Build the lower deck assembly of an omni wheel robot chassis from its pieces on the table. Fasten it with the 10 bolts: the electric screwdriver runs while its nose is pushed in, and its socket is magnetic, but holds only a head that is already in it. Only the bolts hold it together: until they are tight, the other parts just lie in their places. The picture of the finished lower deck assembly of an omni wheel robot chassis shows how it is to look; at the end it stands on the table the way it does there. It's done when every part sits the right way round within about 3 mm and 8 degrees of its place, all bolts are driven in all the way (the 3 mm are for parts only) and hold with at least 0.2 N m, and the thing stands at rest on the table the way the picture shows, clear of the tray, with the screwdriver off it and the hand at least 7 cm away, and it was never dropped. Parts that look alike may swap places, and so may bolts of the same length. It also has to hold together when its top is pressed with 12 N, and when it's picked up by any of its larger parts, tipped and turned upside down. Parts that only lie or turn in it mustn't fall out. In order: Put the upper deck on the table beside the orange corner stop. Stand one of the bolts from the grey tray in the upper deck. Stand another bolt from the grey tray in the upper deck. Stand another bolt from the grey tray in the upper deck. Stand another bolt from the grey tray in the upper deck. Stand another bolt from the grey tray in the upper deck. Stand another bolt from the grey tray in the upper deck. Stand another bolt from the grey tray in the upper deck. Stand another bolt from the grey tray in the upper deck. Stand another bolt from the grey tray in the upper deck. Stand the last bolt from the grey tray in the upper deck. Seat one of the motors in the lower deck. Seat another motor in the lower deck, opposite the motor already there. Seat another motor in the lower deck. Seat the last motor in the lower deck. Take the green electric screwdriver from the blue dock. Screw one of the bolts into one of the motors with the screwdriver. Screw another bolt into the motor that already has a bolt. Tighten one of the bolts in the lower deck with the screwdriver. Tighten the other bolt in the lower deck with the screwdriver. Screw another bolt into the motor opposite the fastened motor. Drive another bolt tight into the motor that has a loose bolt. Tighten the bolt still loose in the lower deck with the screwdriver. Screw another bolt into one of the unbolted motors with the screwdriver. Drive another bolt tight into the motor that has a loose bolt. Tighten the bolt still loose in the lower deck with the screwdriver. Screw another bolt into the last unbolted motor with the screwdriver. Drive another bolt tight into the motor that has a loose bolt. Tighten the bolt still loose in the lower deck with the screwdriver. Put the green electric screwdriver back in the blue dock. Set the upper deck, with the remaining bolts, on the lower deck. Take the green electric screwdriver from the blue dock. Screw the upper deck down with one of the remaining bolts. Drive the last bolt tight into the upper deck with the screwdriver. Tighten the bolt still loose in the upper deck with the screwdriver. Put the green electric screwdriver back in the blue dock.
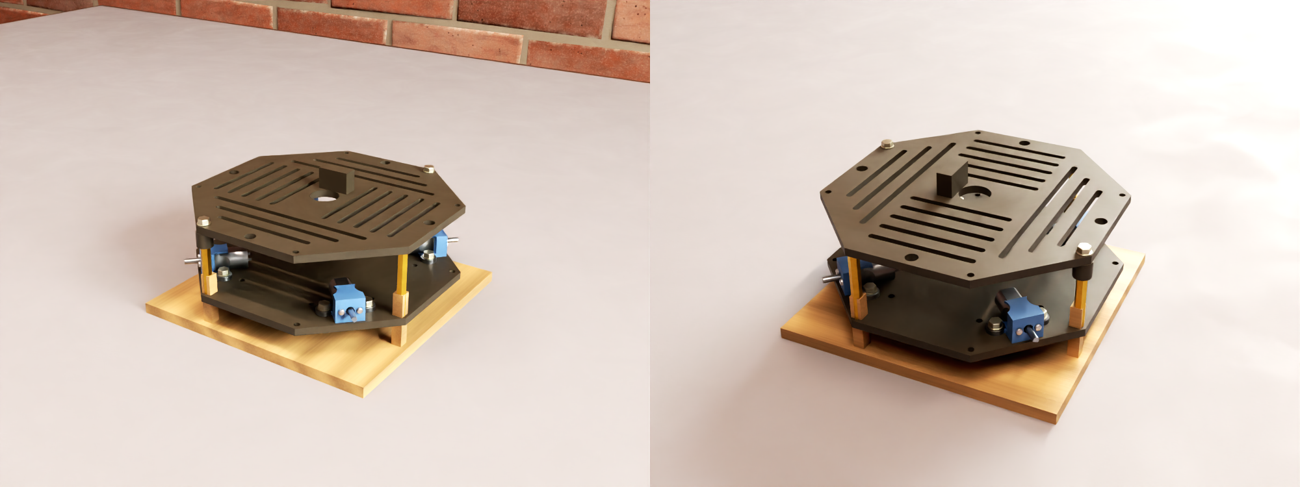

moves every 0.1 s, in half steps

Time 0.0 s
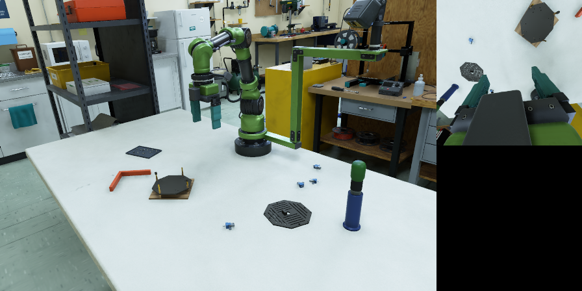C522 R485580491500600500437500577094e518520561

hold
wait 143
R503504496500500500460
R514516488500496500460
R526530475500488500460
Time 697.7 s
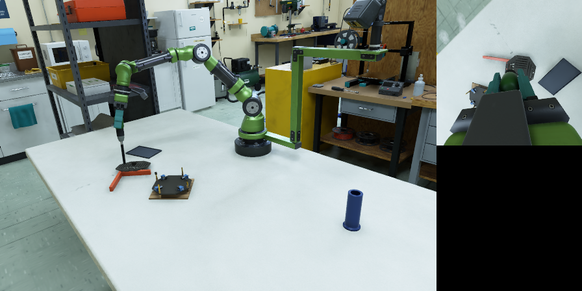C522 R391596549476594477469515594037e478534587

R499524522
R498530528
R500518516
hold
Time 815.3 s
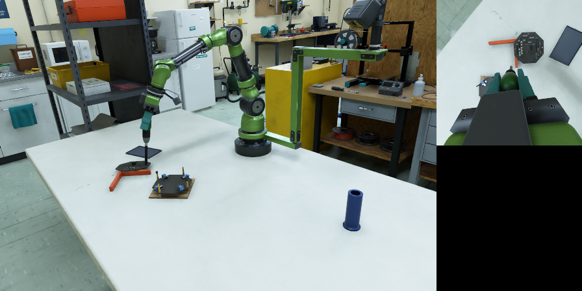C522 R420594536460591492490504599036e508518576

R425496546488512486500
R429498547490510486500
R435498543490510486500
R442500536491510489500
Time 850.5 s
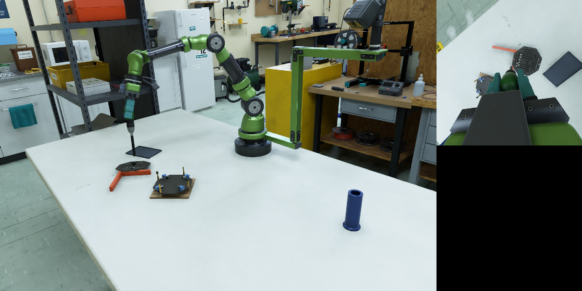C522 R403587547475593473465517592036e492524580

R483546524502508500500
R495540509
R500524502
hold
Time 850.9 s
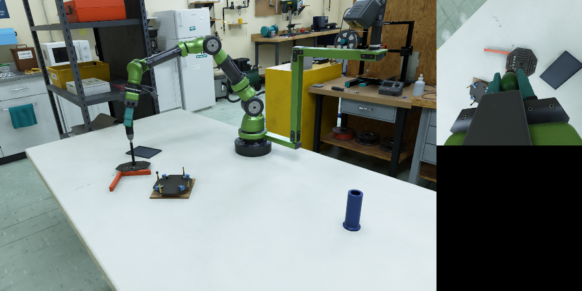C522 R400596550474593475468516593036e490526581

hold
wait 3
R500500500
hold
hold
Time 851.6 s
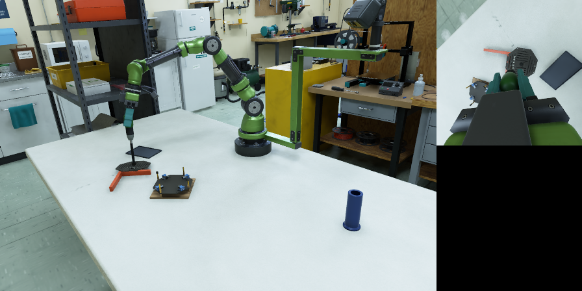C522 R400596550474593475468516593036e490526581

hold
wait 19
R500504498
R501518496
R501528492
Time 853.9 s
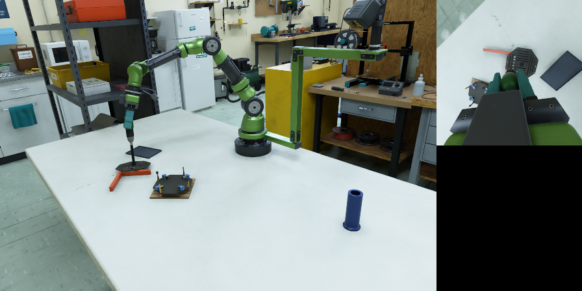C522 R400599550474593475468516593036e490526580

R501522494
hold
hold
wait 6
R500500500
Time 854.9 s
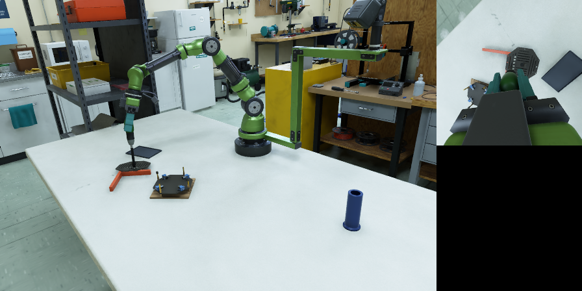C522 R401601549474593475468516593036e489527580

R500508498
R500516498
R502514498
hold
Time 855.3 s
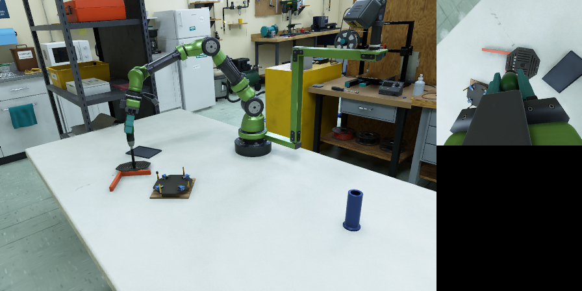C522 R400602549473593475468516593036e488527580

hold
hold
hold
hold
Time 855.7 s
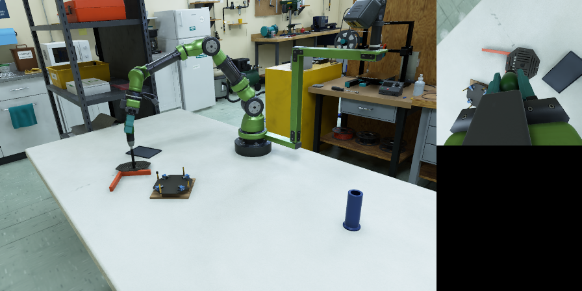C522 R400602549473593475468516593036e489527580

hold
hold
hold
R502506498
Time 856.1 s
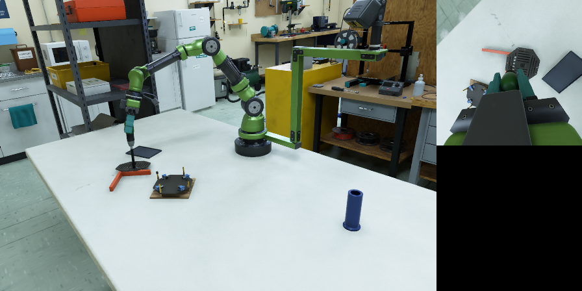C522 R400602549473593475468516593036e489527580

R502496500
R501474504
R499464506
R499472504
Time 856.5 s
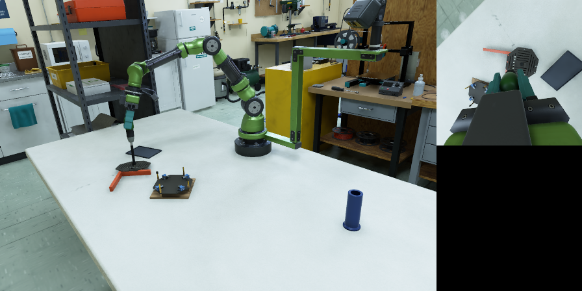C522 R401597550474593475468516593036e490526580

R500488502
hold
hold
hold
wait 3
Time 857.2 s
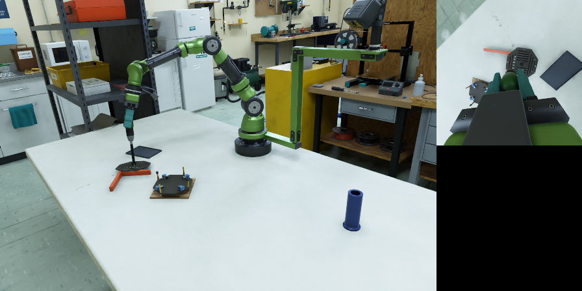C522 R401597550474593475468516593036e490526580

hold
hold
hold
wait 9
R502498498
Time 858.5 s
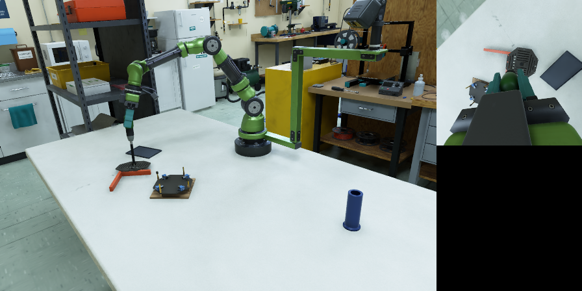C522 R401597550474593475468516593036e490526580

R511496481500498500500
R522494459502494500500
R535492438504488501500
R543490425506482499500
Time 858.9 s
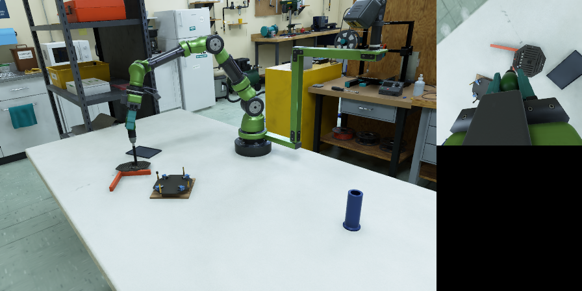C522 R406596540475594476462514591036e492525578

R550486418508480499500
R554486417508480499500
R558488419506478501500
R558490419506478501500
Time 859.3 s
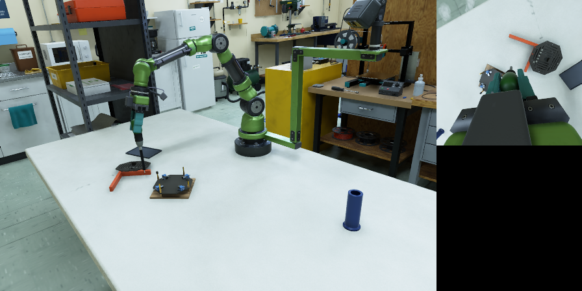C522 R416593524478595477450509586036e496524573

R563490422506478499500e512498484
R567488427506478499500
R570488431506476499500
R574488432506476499500
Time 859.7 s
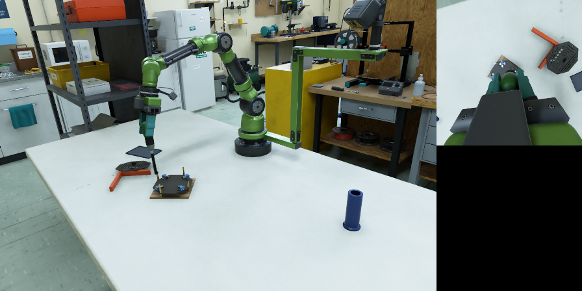C522 R432591506483596479434505575036e499523569

R576490436506478499500
R577490438506478499500
R570494447504482499500
R561498456502486498500
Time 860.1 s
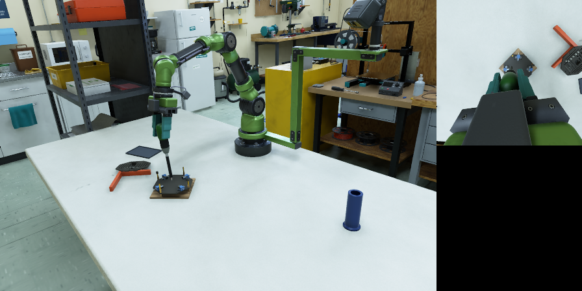C522 R448590493487597481424502565036e503523565

R542510472502492498500
R524520487
R509518495
hold
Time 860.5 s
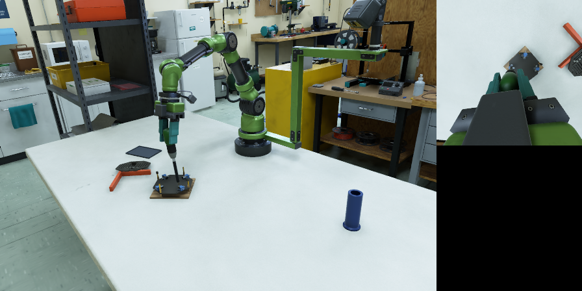C522 R452593490488598482422502563036e504523563

hold
hold
hold
hold
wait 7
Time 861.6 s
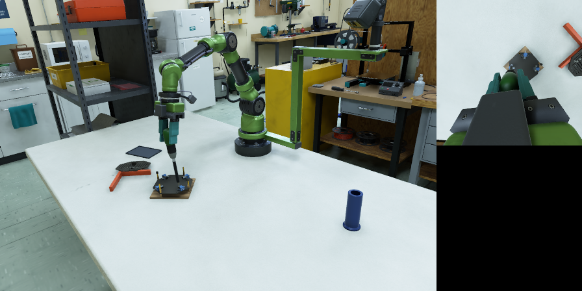C522 R452593490488598482422502563036e504523563

hold
hold
hold
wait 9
R500502502
